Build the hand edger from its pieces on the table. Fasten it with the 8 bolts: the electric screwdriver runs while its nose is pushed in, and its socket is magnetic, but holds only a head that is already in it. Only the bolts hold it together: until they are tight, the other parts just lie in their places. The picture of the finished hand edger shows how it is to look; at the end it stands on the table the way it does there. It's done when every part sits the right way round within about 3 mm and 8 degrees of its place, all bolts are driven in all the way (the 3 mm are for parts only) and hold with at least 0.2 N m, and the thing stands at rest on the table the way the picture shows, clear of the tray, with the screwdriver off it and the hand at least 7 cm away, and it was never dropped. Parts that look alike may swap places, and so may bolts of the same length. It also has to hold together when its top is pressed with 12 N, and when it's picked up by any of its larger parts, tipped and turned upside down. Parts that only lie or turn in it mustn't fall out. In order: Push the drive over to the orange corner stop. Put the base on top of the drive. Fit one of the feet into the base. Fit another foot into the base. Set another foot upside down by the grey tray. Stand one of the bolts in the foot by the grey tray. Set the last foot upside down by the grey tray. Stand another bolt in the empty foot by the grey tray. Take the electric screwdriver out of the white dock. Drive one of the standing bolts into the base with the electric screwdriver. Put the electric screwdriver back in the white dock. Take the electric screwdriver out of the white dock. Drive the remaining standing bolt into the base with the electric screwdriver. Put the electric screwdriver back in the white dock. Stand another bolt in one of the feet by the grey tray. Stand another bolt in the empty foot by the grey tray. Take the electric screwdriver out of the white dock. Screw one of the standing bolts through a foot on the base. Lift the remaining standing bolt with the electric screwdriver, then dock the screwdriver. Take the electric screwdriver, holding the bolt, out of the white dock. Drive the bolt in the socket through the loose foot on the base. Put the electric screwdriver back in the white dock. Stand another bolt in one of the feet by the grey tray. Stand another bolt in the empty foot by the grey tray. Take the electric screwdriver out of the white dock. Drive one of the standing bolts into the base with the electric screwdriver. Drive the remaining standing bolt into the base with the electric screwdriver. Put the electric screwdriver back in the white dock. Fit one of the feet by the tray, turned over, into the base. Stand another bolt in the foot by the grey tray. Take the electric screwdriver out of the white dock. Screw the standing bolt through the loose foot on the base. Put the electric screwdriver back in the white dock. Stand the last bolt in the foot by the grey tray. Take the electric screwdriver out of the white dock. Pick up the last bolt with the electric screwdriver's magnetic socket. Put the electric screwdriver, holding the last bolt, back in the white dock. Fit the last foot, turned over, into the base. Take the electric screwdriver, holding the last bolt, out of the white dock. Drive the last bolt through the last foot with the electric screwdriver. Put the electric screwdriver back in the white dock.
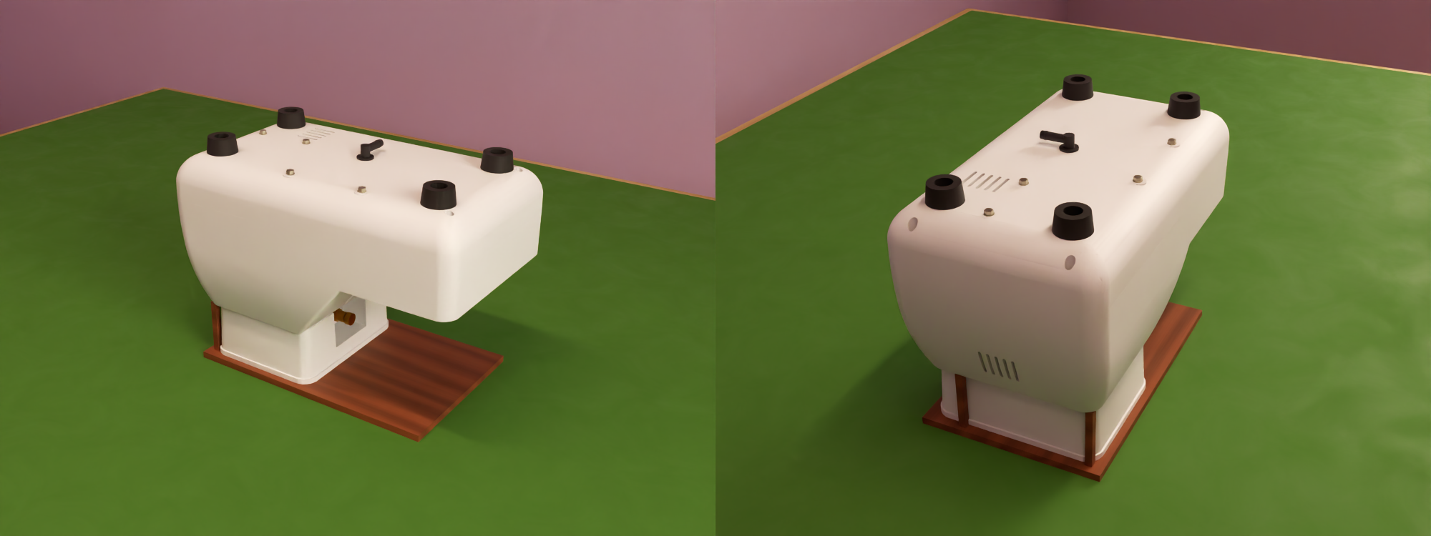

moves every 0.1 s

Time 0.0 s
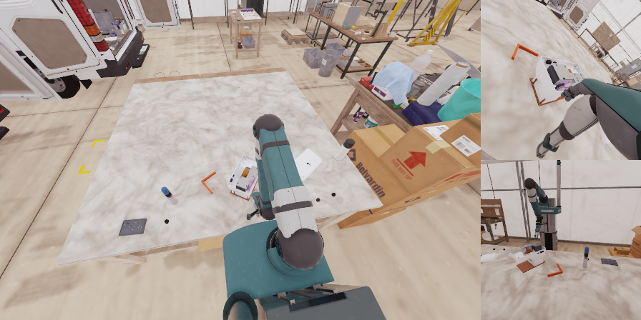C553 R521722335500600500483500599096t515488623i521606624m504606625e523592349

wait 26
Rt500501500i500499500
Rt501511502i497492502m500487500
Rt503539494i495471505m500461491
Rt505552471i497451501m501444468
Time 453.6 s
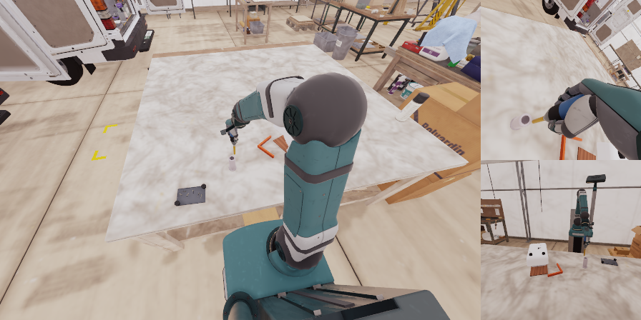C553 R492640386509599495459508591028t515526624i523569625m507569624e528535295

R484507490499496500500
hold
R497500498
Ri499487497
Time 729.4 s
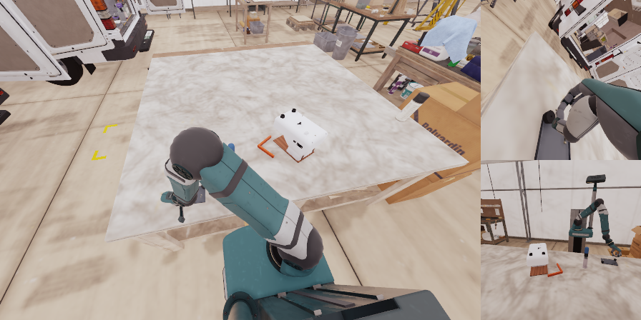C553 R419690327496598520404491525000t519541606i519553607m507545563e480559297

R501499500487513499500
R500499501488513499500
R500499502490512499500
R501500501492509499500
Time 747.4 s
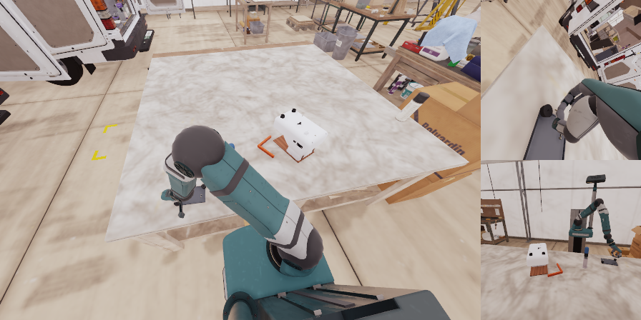C553 R420691330504597524402500517000t518541606i519553608m507545563e481559298

R500500500503497500500
R500500499505494500500
R500501498508491501500
R500501498511489501500
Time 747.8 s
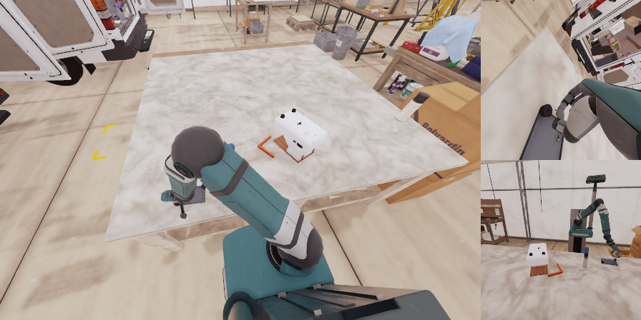C553 R420691330502595531400499509000t518541606i519553608m507545563e480560298

R500501498512487501500
R499501498513487501500
R499502498513487501500
R499502498514487501500
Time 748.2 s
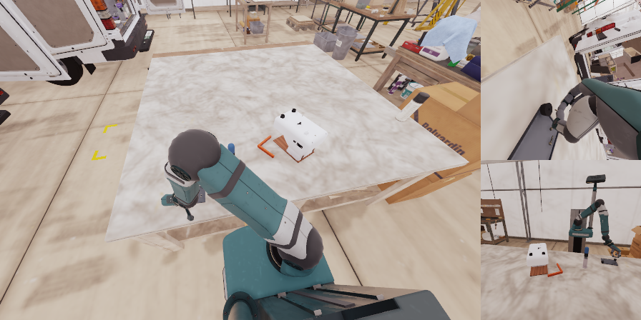C553 R419691330493587548401498490000t518541606i519553608m507545563e478561297

R499502498514488501500
R500502498514489500500
R500502498514489500500
R499502498515489501500
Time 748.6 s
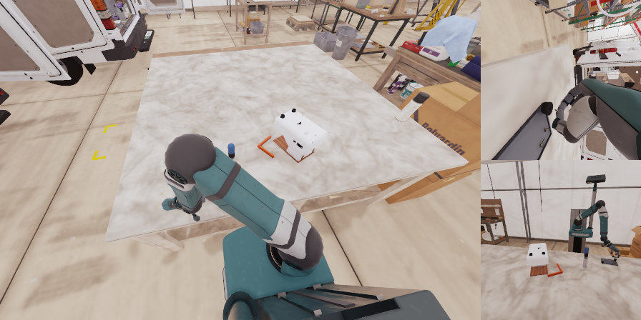C553 R419691330484577562403501474000t518541606i519553608m507545563e476564297

R500502498515490503500
R501502498515491504500
R501503498516491504500
R500503498516492505500t500503499
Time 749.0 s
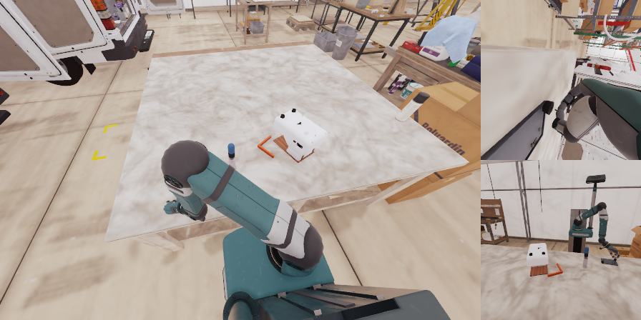C553 R418692329469558576409505459000t518541606i519553608m507545563e472569298

R500503499515493505500
R501502499515494504500
R501502499512495503500i501496497
R501502499508497503500
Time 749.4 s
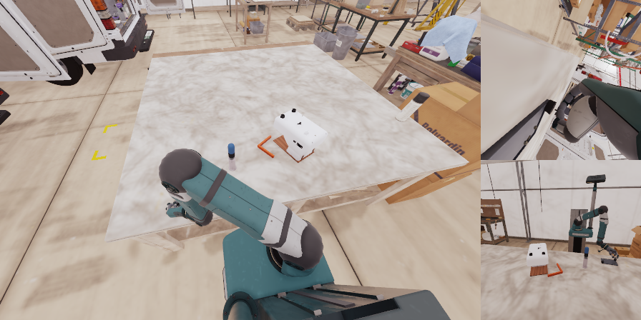C553 R418692329459539583413509452000t518541606i519553608m507545563e468577299

hold
Ri500496497
hold
R500500500
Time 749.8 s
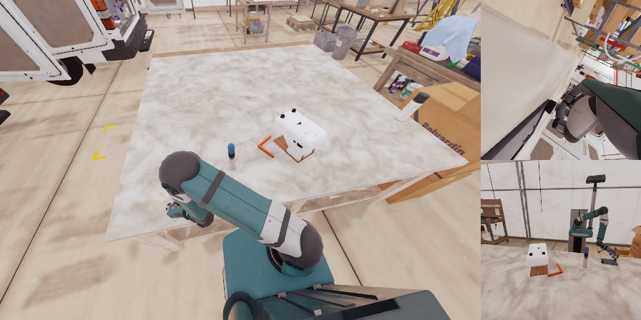C553 R418692329458536583413509452000t518541606i519553607m507545563e467578299

hold
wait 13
R500501500
R500503500
R500503500
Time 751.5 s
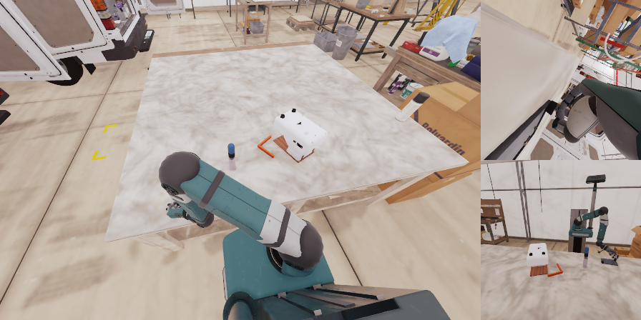C553 R418693329458536583413509452000t518541606i519553607m507545563e467579299

R500502500
hold
hold
hold
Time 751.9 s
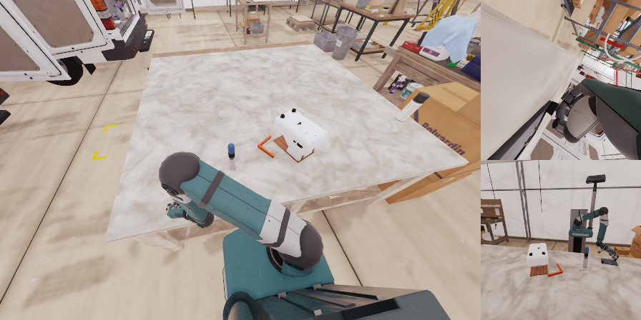C553 R418693329458536583413509452000t518541606i519553608m507545563e466579299

hold
hold
hold
hold
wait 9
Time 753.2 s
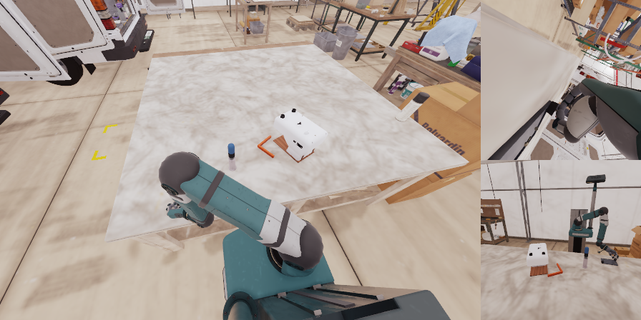C553 R418693329458536583413509452000t518541606i519553607m507545563e466579299

R500499500
R500498500
hold
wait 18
R501499500
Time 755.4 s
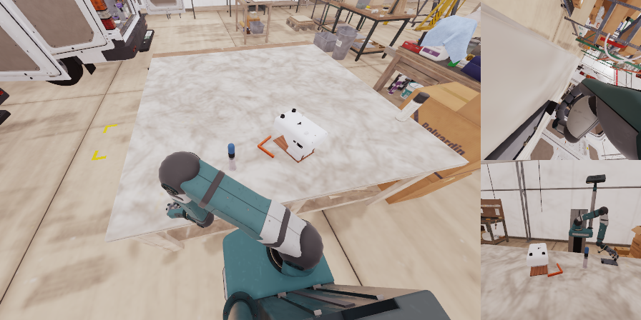C553 R418693329458536583413509452000t518541606i519553608m507545563e467579299

R501498500
hold
R500499500
hold
Rt500502499
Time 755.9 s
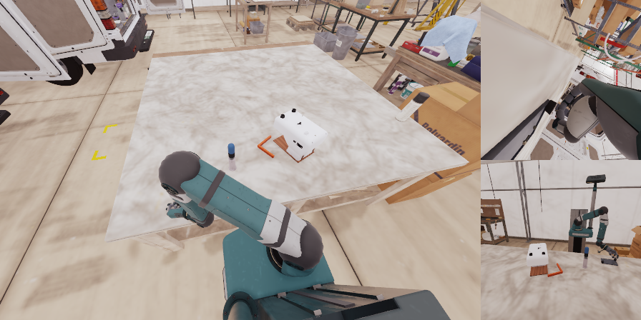C553 R418692329458536583413509452000t518541606i519553608m507545563e467578299

hold
hold
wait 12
R500501500
R500502500
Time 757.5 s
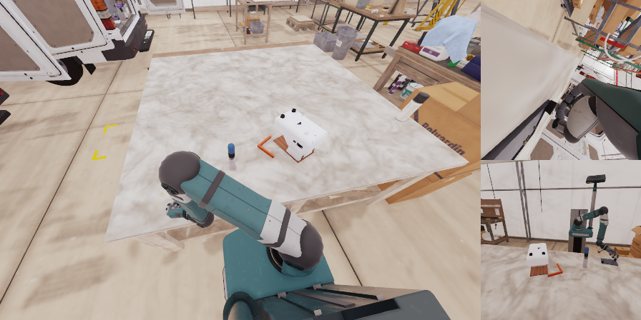C553 R418692329458536583413509452000t518541606i519553607m507545563e467579299

R500502500
hold
hold
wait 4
R501502500
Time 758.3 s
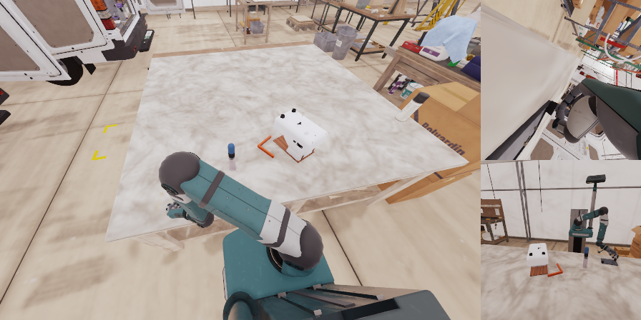C553 R418693329458536583413509452000t518541606i519553607m507545563e466579299

R501503500
R500502500
hold
hold
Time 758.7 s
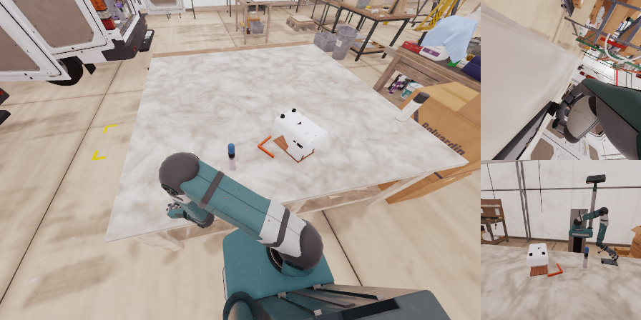C553 R418694329458536583413509452000t518541606i519553607m507545563e466580299

hold
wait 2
Ri501497498
Rt500501500i500499499
Rt500499500i500501500
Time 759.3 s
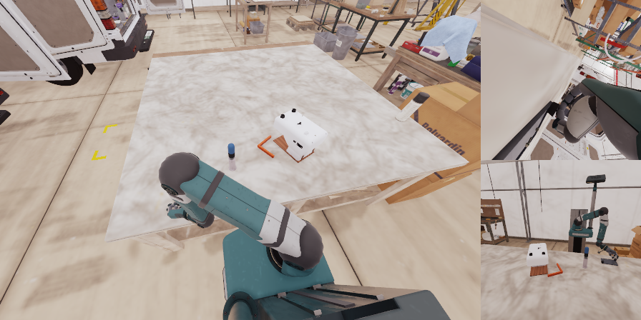C553 R418694329458536583413509452000t518541606i519553608m507545563e466580299

Rt500496500i499503500
Rt500494501i499505500
Rt500492501i499508500m500499505
Rt500494501m500499506
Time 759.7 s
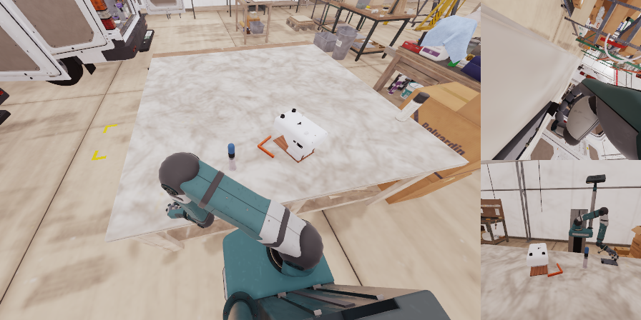C553 R418694329458536583413509452000t518536606i518557607m507545563e466580299

Rt500496500m500500506
Rm500500506
Rm499499505
R500499500
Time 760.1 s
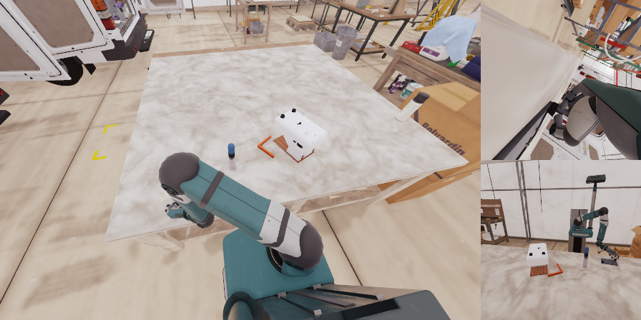C553 R418694329458536583413509452007t518532607i518563608m507544571e466580299

R501494500m500500502
R503490499499500500500
R503492499495502499500
R501495500490504499500
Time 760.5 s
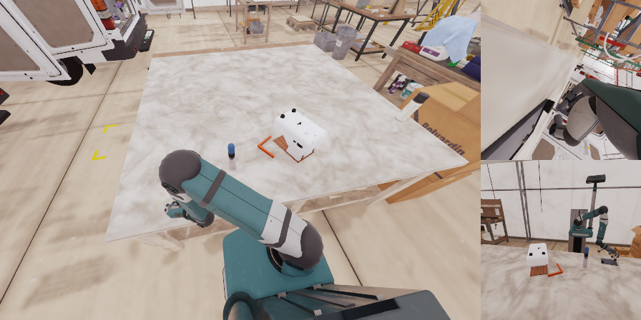C553 R419691328459539583412508453007t518531607i518563608m507543574e468576299

R500496502487505499500
R500497502485507498500
R500497502484507498500
R500497502484508498500t500501500
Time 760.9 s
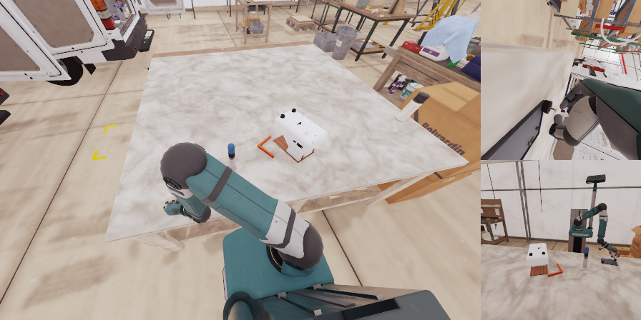C553 R419690329467556576408501460007t518531607i518563608m507544574e472570298

R499497502485508498500i500499500
R499497502485509498500i500499500
R500498502485509498500t500502499i500498499m500500499
R500499502485510498500t501505498i501496498m500500497
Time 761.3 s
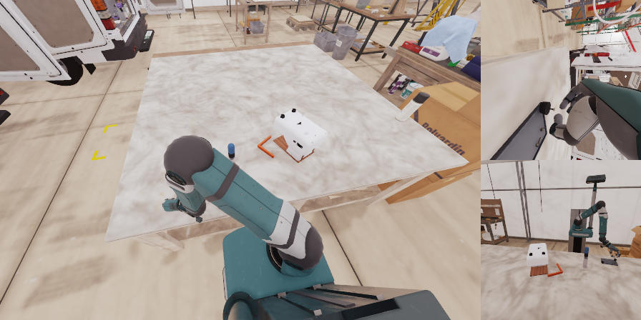C553 R419690329479573565404496473005t518532606i518562607m507544574e476564297

R499498503485510498500t500499500i500500501m500500501
R499498503486510498500t500498501i500501501
R500497502486511498500t500498501
R500498502486511498500
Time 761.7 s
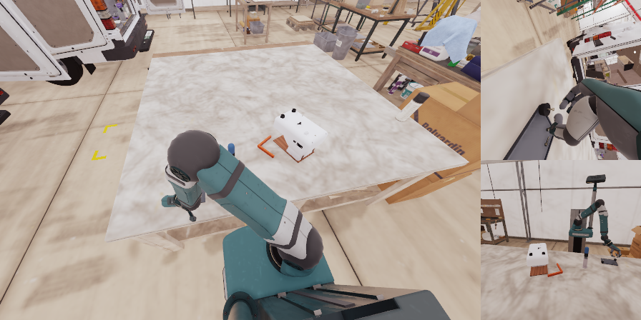C553 R419690330490586550401494490005t518533606i518562608m507543575e479561297

R500498503487511498500
R500498503487512498500i500499500
R500498502488511498500
R500499502489510498500
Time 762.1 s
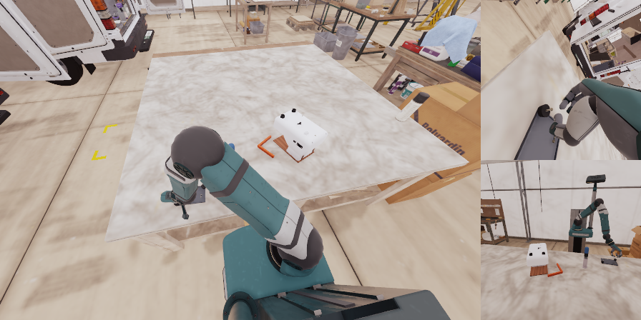C553 R420689330500594533400497508005t518533606i518561608m507543575e481559298

R500499502491509498500
R500499502494506499500
hold
R500500501
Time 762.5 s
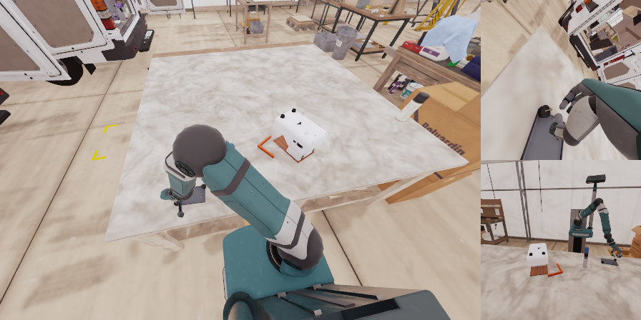C553 R420689330504597524402500518005t518533606i518561608m507543575e481558298

R500500500500500500500
R500500500
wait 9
Rt499502500i500498500
Rt499505500i500495500
Rt500504500
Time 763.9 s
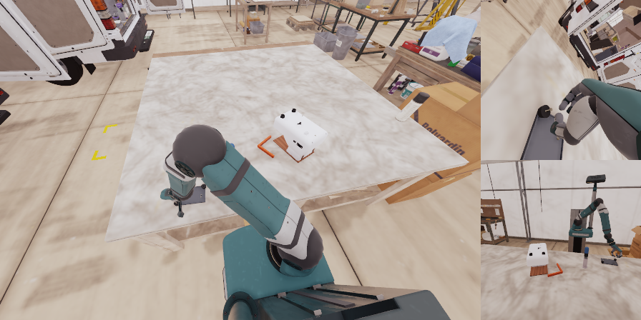C553 R420689331504597524402500518002t517535606i518559608m507543575e481559298

Rt500503500i500495500
Ri500495500
Rt500502500i501495500
Rt500502500
